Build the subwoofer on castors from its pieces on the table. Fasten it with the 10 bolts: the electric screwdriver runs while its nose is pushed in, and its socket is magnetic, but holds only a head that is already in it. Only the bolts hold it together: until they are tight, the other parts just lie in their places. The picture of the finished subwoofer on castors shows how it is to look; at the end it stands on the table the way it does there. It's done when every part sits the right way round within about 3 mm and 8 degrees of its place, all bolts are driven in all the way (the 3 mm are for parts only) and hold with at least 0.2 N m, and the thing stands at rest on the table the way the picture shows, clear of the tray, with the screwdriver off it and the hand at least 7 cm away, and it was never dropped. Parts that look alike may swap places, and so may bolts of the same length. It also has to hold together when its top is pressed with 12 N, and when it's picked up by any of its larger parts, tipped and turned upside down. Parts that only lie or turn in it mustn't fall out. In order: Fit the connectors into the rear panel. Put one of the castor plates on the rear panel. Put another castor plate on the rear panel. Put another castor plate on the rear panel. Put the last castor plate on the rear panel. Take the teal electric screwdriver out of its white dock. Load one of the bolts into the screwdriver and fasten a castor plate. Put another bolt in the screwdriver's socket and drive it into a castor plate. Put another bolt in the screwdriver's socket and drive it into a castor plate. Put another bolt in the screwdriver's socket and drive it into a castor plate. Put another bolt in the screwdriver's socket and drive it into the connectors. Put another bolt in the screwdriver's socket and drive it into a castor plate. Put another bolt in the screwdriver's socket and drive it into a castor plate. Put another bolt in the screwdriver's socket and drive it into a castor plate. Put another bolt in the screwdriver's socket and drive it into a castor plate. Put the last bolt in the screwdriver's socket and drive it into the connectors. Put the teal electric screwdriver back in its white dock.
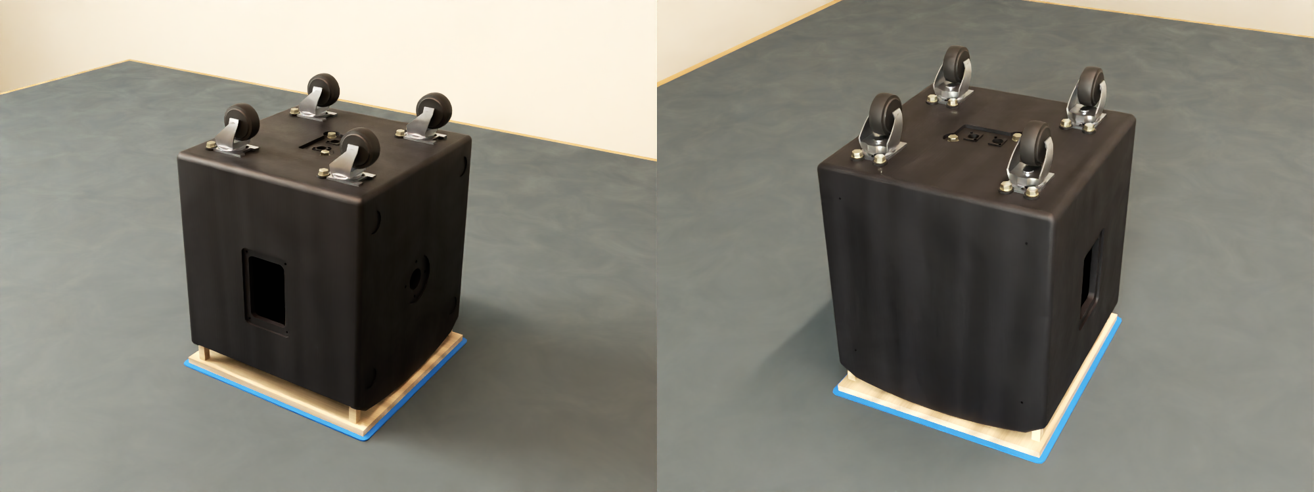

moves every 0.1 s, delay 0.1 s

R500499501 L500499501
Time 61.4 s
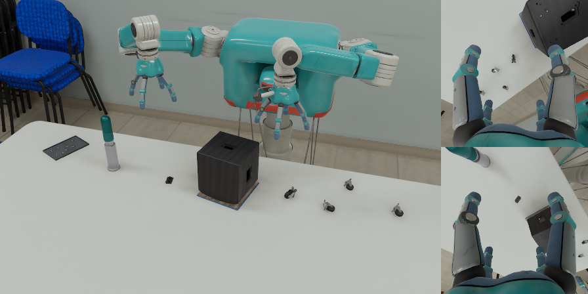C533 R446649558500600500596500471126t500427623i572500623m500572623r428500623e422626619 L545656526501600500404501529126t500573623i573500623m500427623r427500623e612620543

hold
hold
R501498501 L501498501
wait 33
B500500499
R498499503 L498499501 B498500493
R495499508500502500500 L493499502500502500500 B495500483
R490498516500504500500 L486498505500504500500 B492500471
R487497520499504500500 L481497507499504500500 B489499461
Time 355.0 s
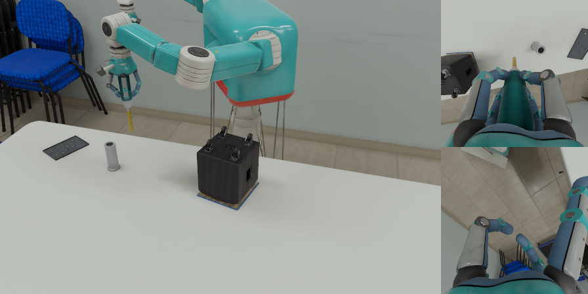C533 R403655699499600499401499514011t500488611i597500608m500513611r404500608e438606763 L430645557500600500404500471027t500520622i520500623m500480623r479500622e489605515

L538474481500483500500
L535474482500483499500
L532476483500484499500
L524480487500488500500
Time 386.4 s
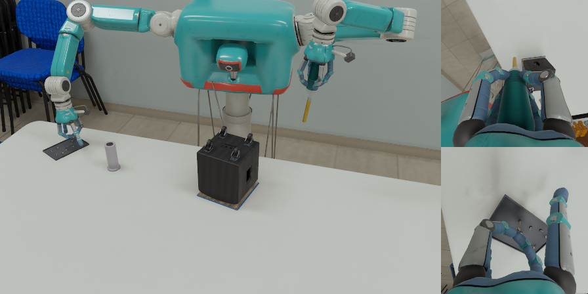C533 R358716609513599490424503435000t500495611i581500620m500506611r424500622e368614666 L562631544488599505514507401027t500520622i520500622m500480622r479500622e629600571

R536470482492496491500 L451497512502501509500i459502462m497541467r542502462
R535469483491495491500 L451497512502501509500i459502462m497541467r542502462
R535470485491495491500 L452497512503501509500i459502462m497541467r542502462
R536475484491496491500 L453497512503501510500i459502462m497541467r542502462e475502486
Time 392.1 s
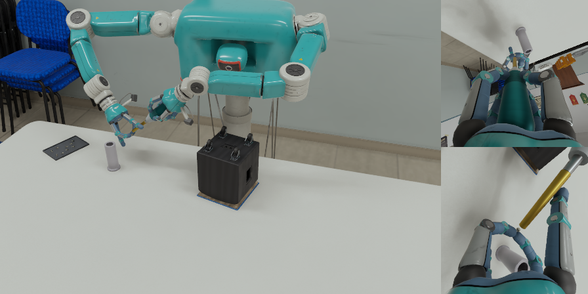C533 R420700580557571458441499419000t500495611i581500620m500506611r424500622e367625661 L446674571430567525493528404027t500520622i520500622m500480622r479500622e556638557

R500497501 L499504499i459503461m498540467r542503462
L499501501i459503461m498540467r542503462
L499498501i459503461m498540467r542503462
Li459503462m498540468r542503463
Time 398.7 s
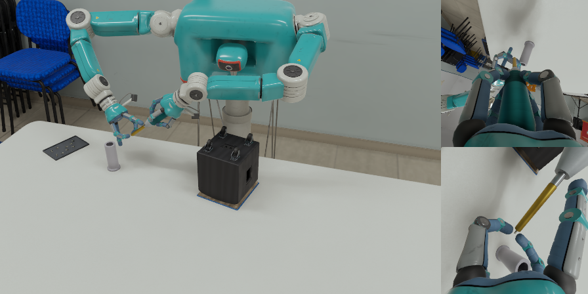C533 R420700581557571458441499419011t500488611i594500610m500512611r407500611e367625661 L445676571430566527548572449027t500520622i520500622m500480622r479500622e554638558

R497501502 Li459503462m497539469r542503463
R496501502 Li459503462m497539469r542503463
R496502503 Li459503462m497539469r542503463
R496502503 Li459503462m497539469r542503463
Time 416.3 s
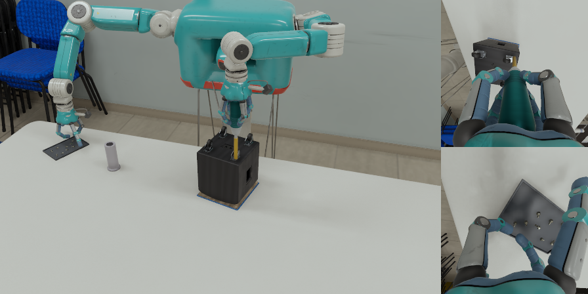C533 R350724618499600500420499440011t500488611i596500608m500512611r404500609e367619667 L511650522500600500546500411027t500520622i519500622m500480622r479500622e577603553

L502498502t499469479i460504463m497538471r541504464
L501498503t499469479i460504463m497538471r541504464
L500498503t499470480i460504463m497538471r541504464
L499498503t499470480i460504463m497538471r541504464
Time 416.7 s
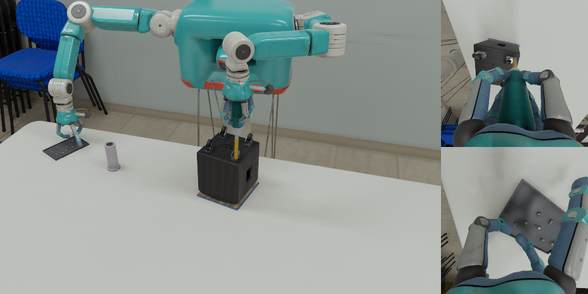C533 R350724618499600500420499440011t500488611i596500608m500512611r404500609e367619667 L512650522500600500546500411027t500520622i520500622m500480622r479500622e577603553

L498498502t499470480i460504463m497538471r541504464
L498498501t499470480i460504463m497538471r541504464
L500498500t499470480i460504463m497538471r541504464
L501498499t499470480i460504463m497538471r541504464
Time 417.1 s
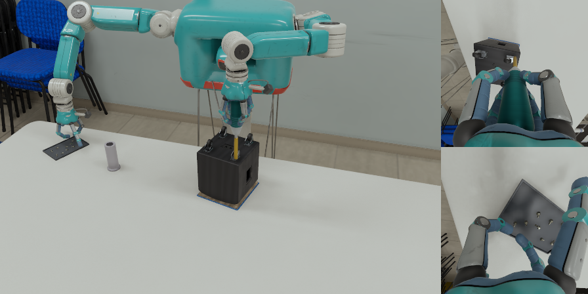C533 R350724618499600500420499440011t500488611i596500608m500512611r404500609e367619667 L511650522500600500546500411027t500520622i520500622m500480622r479500622e577603553

Lt499470480i460504463m497538471r541504464
Lt499470479i460504463m497538471r541504464
Lt499470479i460504463m497538471r541504464
Lt499470479i460504463m497538471r541504464
Lt499470480i460504464m497538471r541504464
Lt499470480i460504463m497538471r541504464
Lt499470480i460504463m497538471r541504464
Lt499470480i460504464m497538471r541504464
Lt499470480i460504464m497538471r541504464
Lt499470480i460504464m497538471r541504464
Lt499470480i460504464m497538471r541504464
Lt499470480i460504464m497538471r541504464
Lt499470480i460504464m497538471r541504464
Lt499470480i460504464m497538471r541504464
Lt499470480i460504464m497538471r541504464
Lt499470480i460504464m497538471r541504464
Lt499470480i460504464m497538471r541504464
Li460504464m497538471r541504464
Li460504464m497538471r541504464
Li460504464m497538471r541504464
L501497501i460504464m497538471r541504464
L501496501i460504464m497538471r541504464
L500495501t499469479i460504464m497538471r541504464
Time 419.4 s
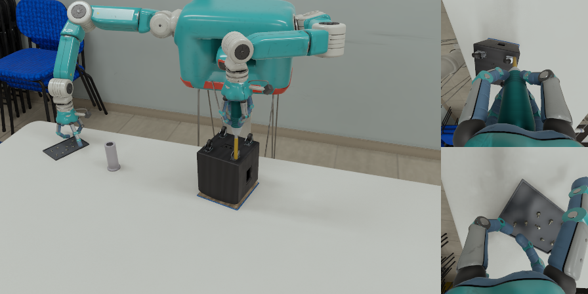C533 R350724618499600500420499440011t500488611i596500608m500512611r404500609e367619667 L512650522500600500546500411027t500520622i520500622m500480622r479500622e577603553

Lt499469479i460504464m497538471r542504464
Lt499470480i460504464m497538471r542504464
L500499501t499470480i460504464m497538471r541504464
L500502501t499470480i460504464m497538471r541504464
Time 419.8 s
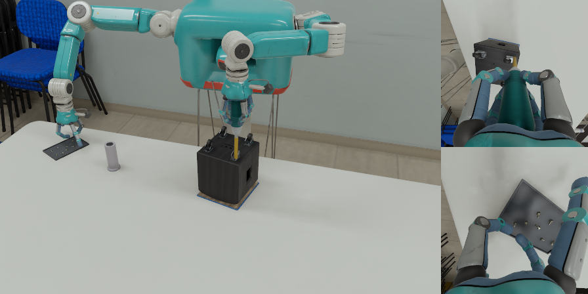C533 R350724618499600500420499440011t500488611i596500608m500512611r404500609e367619667 L511650522500600500546500411027t500520622i520500622m500480622r479500622e577602553

L500503501t499470479i460504464m497538471r541504464
L500497501t499470480i460505464m497538471r541504464
Lt499470480i460505464m497538471r541504464
Lt499470479i460505464m497538471r541504464
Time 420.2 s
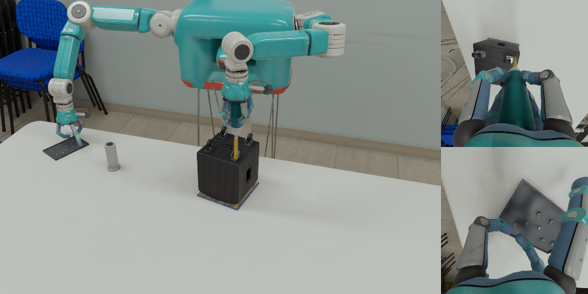C533 R350724618499600500420499440011t500488611i596500608m500512611r404500609e367619667 L511650522500600500546500411027t500520622i520500622m500480622r479500622e577603553

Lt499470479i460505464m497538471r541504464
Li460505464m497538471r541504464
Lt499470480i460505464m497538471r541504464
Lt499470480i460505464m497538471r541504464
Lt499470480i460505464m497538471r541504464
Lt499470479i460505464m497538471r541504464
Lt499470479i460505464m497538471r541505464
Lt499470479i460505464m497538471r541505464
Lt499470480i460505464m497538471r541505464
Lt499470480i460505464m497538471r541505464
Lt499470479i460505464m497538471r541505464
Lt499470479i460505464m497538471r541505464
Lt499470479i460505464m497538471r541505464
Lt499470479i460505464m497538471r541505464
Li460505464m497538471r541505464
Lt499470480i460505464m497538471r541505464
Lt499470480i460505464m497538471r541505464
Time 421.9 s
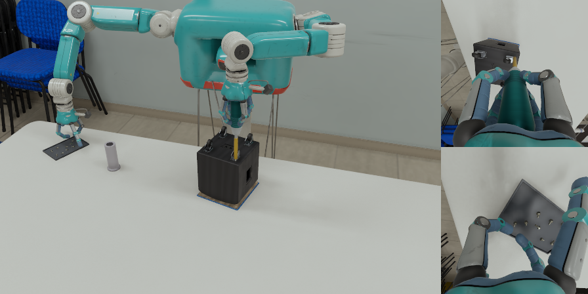C533 R350724618499600500420499440011t500488611i596500608m500512611r404500609e367619667 L511650522500600500546500411027t500520622i520500622m500480622r479500622e577603553

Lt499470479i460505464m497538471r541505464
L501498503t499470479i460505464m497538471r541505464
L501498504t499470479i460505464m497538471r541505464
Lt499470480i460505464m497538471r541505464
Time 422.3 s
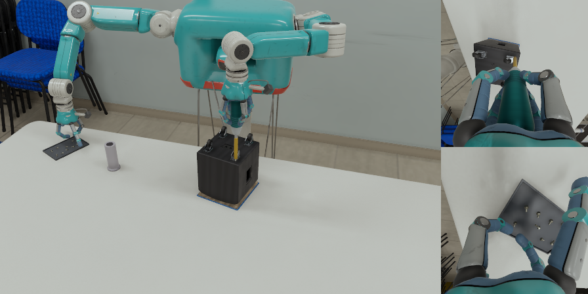C533 R350724618499600500420499440011t500488611i596500608m500512611r404500609e367619667 L511650523500600500546500411027t500520622i520500622m500480622r479500622e577603553

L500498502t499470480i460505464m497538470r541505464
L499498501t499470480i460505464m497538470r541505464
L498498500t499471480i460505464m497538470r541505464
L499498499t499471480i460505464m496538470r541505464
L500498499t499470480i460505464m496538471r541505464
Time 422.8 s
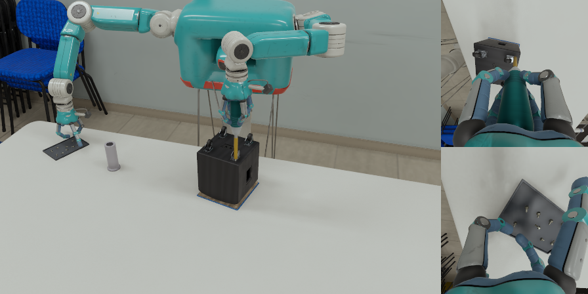C533 R350724618499600500420499440011t500488611i596500608m500512611r404500609e367619667 L511650522500600500546500411027t500520622i520500622m500480622r479500622e576603553

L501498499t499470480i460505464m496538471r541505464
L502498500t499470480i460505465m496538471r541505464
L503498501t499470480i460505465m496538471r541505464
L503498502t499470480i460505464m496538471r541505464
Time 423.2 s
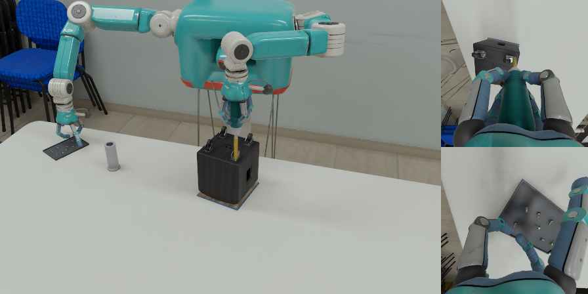C533 R350724618499600500420499440011t500488611i596500608m500512611r404500609e367619667 L511650522500600500546500411027t500520622i520500622m500480622r479500622e577603553

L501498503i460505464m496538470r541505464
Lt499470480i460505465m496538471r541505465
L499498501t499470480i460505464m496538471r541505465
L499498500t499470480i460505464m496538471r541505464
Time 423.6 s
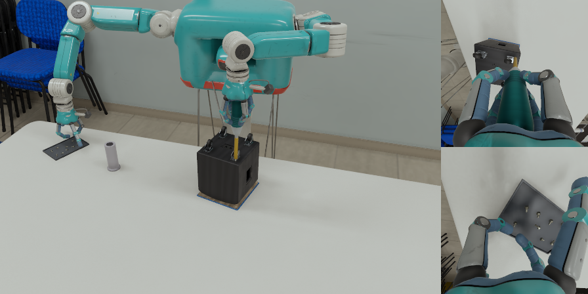C533 R350724618499600500420499440011t500488611i596500608m500512611r404500609e367619667 L512650523500600500546500411027t500520622i520500622m500480622r479500622e577603553

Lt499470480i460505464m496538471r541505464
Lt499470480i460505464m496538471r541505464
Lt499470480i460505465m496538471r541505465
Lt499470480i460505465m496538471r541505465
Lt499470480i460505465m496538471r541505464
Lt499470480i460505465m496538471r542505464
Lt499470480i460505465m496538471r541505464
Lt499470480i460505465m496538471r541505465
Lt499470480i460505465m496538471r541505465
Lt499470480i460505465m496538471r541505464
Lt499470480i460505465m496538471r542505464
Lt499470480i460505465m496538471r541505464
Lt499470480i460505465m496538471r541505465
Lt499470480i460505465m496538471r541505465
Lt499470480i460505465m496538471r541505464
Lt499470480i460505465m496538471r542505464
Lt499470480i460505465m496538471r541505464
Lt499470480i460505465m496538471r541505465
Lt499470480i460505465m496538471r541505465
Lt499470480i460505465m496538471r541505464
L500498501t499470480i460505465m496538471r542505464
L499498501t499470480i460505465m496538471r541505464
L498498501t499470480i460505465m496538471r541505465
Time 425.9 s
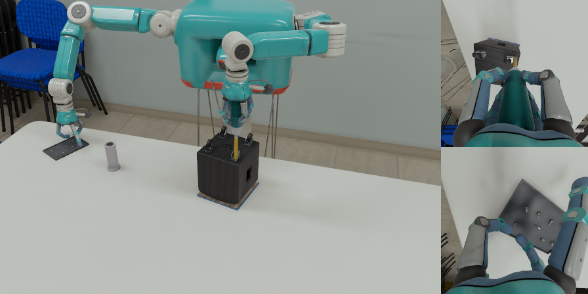C533 R350724618499600500420499440011t500488611i596500608m500512611r404500609e367619667 L511650522500600500546500411027t500520622i520500622m500480622r479500622e577603553

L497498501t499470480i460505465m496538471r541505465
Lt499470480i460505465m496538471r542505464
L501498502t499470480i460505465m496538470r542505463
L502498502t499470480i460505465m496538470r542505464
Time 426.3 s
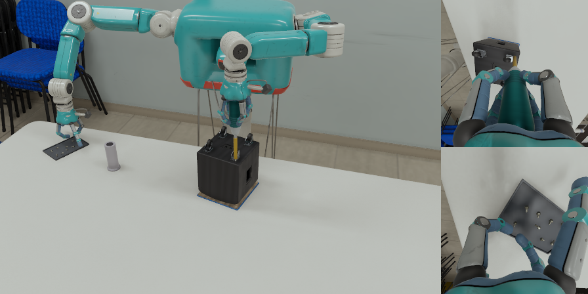C533 R350724618499600500420499440011t500488611i596500608m500512611r404500609e367619667 L511650523500600500546500411027t500520622i520500622m500480622r479500622e576603553

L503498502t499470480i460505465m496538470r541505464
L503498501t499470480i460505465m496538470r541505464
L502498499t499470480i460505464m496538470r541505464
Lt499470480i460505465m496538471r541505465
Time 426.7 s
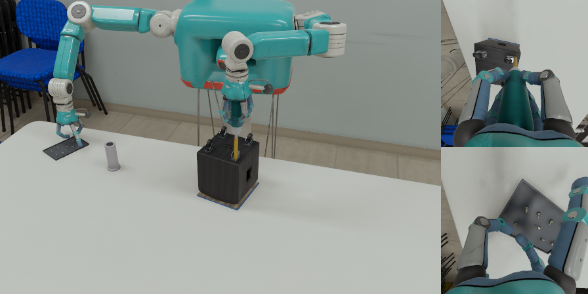C533 R350724618499600500420499440011t500488611i596500608m500512611r404500609e367619667 L512650522500600500546500411027t500520622i520500622m500480622r479500622e577603553

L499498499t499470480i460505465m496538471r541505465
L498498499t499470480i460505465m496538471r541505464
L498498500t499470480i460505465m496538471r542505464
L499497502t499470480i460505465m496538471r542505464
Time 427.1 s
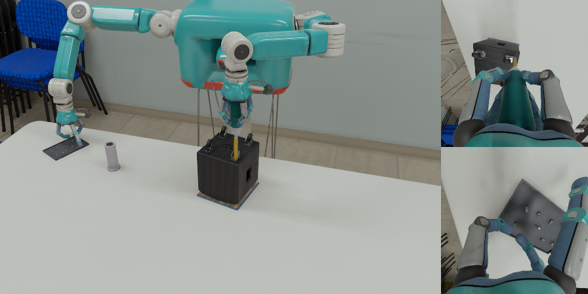C533 R350724618499600500420499440011t500488611i596500608m500512611r404500609e367619667 L511650522500600500546500411027t500520622i520500622m500480622r479500622e576603553

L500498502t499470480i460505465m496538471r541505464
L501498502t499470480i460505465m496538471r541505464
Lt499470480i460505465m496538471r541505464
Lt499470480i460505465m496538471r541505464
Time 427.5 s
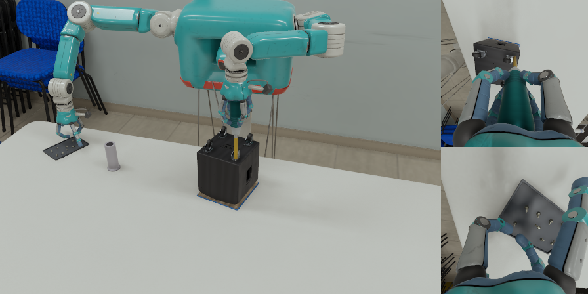C533 R350724618499600500420499440011t500488611i596500608m500512611r404500609e367619667 L511650522500600500546500411027t500520622i520500622m500480622r479500622e576603553

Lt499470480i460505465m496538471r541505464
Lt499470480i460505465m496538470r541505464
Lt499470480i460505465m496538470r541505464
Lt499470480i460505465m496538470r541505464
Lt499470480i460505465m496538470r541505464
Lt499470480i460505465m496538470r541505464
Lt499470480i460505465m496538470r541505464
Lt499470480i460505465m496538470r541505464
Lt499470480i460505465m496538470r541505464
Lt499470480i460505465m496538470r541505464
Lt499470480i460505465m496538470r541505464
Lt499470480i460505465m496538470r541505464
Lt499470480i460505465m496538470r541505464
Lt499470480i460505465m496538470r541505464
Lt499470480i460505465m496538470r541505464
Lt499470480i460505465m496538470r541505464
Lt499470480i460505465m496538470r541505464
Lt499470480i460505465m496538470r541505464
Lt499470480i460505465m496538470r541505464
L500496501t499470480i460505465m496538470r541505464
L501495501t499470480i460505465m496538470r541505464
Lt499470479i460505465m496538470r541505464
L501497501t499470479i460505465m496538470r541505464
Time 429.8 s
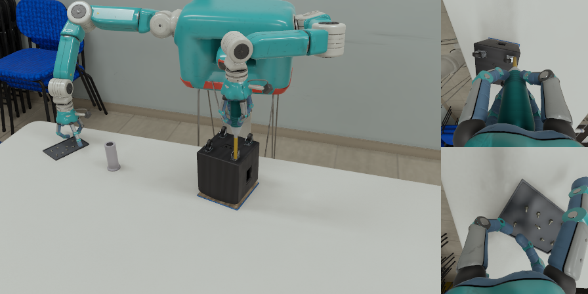C533 R350724618499600500420499440011t500488611i596500608m500512611r404500609e367619667 L511650522500600500546500411027t500520622i520500622m500480622r479500622e577602553

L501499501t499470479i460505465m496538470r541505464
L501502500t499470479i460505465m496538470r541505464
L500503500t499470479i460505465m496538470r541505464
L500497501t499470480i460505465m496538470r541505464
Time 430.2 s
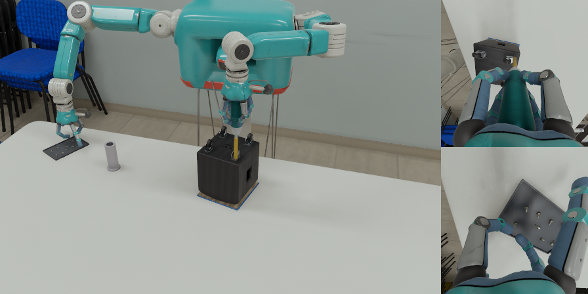C533 R350723618499600500420499440011t500488611i596500608m500512611r404500609e367619667 L511651522500600500546500411027t500520622i520500622m500480622r479500622e577603553

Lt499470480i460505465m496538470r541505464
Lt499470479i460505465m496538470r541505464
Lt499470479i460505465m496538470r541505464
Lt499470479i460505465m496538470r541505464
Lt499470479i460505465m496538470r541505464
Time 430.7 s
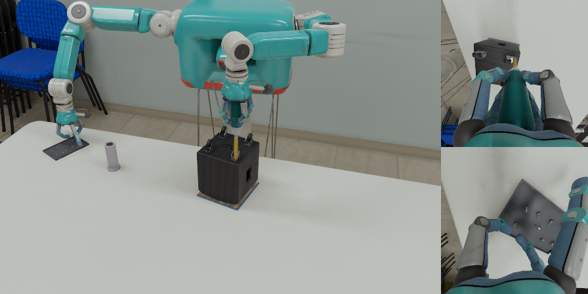C533 R350724618499600500420499440011t500488611i596500608m500512611r404500609e367619667 L511650522500600500546500411027t500520622i520500622m500480622r479500622e577603553

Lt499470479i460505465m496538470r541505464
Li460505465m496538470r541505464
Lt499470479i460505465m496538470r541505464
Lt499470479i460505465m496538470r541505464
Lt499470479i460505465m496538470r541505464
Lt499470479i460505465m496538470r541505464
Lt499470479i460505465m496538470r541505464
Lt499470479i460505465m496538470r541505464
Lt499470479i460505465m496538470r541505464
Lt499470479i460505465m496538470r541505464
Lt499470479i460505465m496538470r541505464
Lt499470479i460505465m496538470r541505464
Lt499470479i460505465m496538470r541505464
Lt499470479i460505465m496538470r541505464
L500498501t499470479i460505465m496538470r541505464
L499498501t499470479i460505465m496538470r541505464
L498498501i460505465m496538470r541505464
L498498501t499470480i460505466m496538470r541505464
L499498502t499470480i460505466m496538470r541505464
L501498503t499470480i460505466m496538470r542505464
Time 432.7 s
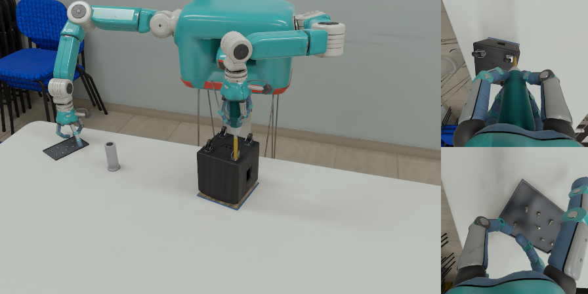C533 R350724618499600500420499440011t500488611i596500608m500512611r404500609e367619667 L511650522500600500546500411027t500520622i520500622m500480622r479500622e576603553

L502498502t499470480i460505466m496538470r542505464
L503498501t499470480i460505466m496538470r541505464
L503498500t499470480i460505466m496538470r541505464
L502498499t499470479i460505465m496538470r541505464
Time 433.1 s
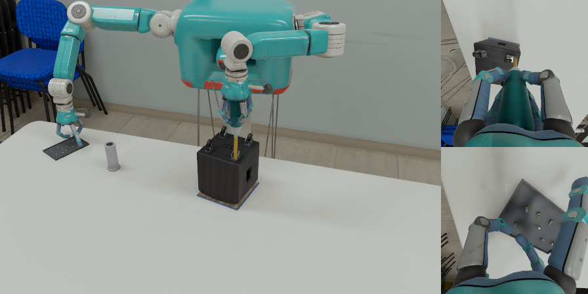C533 R350724618499600500420499440011t500488611i596500608m500512611r404500609e367619667 L511650523500600500546500411027t500520622i520500622m500480622r479500622e577603553

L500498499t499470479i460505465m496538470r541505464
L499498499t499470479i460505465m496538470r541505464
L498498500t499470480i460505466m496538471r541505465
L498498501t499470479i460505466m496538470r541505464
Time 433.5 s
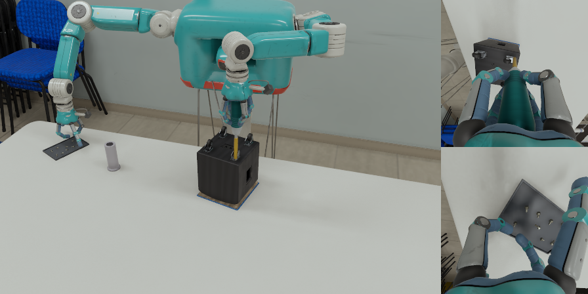C533 R350724618499600500420499440011t500488611i596500608m500512611r404500609e367619667 L511650522500600500546500411027t500520622i520500622m500480622r479500622e576603553

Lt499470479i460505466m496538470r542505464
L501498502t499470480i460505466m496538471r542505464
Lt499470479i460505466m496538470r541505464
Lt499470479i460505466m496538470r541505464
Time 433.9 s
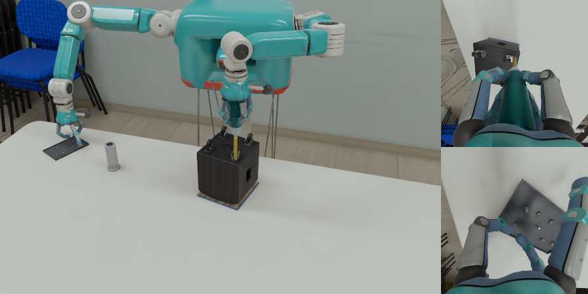C533 R350724618499600500420499440011t500488611i596500608m500512611r404500609e367619667 L511650522500600500546500411027t500520622i520500622m500480622r479500622e576603553

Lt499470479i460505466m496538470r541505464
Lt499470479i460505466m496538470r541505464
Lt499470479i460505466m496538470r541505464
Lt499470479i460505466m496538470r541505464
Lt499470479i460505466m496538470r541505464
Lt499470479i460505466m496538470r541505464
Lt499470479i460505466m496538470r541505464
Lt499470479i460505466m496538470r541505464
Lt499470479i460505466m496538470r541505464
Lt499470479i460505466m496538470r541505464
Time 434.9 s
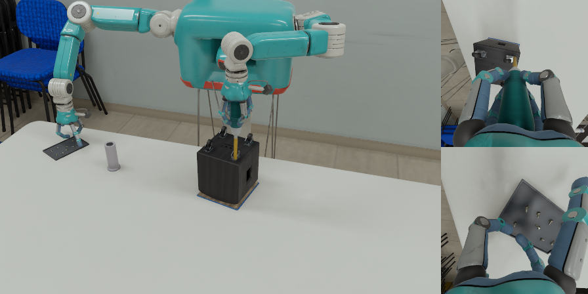C533 R350724618499600500420499440011t500488611i596500608m500512611r404500609e367619667 L511651522500600500546500411027t500520622i520500622m500480622r479500622e577603553

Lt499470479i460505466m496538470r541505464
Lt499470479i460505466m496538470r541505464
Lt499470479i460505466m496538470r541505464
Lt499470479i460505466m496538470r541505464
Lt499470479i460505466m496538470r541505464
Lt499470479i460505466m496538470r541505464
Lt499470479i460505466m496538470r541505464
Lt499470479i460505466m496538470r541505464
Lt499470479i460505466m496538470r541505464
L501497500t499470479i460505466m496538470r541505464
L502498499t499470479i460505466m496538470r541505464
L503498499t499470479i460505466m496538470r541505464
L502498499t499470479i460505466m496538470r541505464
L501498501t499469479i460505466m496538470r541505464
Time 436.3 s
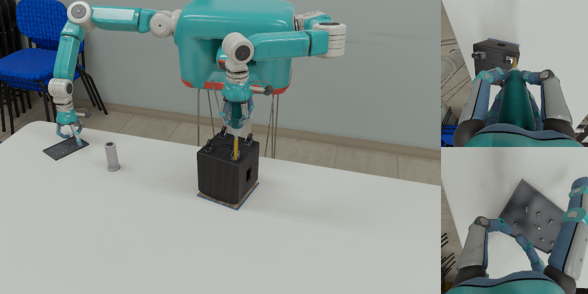C533 R350724618499600500420499440011t500488611i596500608m500512611r404500609e367619667 L512651522500600500546500411027t500520622i520500622m500480622r479500622e577603553

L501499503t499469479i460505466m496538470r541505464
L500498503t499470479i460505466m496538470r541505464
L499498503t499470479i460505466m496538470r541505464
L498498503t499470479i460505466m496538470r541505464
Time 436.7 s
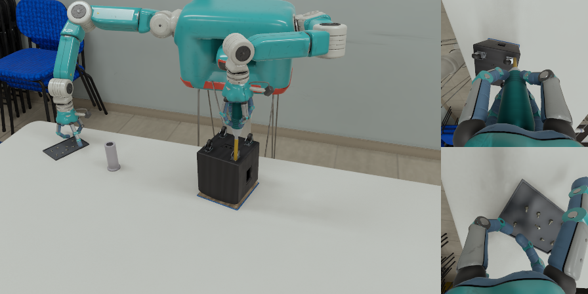C533 R350724618499600500420499440011t500488611i596500608m500512611r404500609e367619667 L512652522500600500546500411027t500520622i520500622m500480622r479500622e577603553

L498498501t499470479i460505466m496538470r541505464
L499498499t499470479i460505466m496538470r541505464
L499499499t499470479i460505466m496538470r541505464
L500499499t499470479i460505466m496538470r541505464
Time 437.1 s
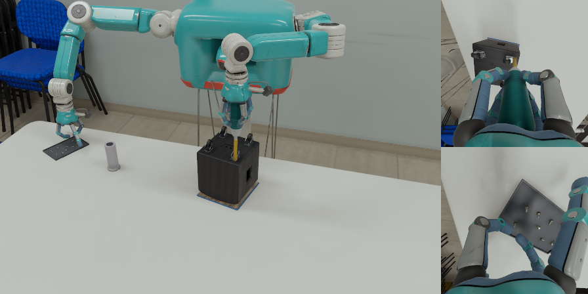C533 R350724618499600500420499440011t500488611i596500608m500512611r404500609e367619667 L511652522500600500546500411027t500520622i520500622m500480622r479500622e576603553

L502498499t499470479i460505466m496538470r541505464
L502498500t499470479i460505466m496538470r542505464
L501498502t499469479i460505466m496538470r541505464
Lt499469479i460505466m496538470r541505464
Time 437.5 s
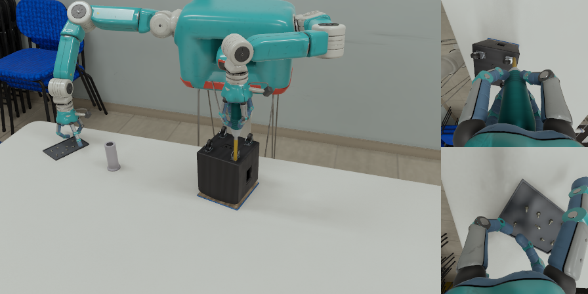C533 R350724618499600500420499440011t500488611i596500608m500512611r404500609e367619667 L511652522500600500546500411027t500520622i520500622m500480622r479500622e577603553

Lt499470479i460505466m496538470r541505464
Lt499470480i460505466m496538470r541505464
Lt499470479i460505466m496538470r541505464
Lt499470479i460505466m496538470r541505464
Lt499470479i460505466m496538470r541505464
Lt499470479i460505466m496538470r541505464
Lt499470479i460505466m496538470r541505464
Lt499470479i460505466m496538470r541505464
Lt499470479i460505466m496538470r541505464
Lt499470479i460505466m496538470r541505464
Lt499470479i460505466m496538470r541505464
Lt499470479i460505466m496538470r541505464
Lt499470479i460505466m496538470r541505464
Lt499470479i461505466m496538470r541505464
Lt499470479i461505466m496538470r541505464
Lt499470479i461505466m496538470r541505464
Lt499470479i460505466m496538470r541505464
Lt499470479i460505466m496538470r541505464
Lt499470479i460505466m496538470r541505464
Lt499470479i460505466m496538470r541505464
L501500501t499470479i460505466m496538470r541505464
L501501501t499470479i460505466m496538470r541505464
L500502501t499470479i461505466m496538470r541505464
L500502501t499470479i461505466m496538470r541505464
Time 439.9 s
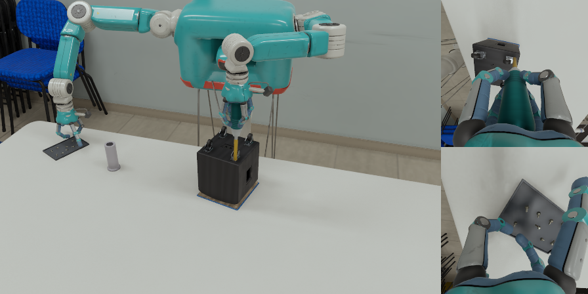C533 R350723618499600500420499440011t500488611i596500608m500512611r404500609e367619667 L511652522500600500546500411027t500520622i520500622m500480622r479500622e577603553

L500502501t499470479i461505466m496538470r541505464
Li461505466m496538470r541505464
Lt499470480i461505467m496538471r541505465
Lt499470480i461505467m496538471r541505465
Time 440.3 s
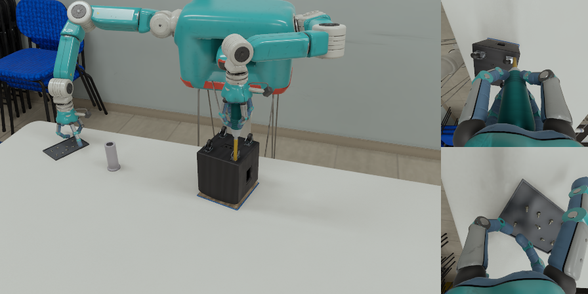C533 R350724618499600500420499440011t500488611i596500608m500512611r404500609e367619667 L511652522500600500546500411027t500520622i520500622m500480622r479500622e577604553

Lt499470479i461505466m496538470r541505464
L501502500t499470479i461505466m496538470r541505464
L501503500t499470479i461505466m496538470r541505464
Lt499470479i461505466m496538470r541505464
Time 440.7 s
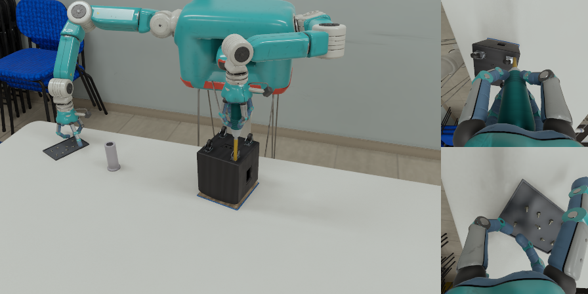C533 R350724618499600500420499440011t500488611i596500608m500512611r404500609e367619667 L511652522500600500546500411027t500520622i520500622m500480622r479500622e577604553

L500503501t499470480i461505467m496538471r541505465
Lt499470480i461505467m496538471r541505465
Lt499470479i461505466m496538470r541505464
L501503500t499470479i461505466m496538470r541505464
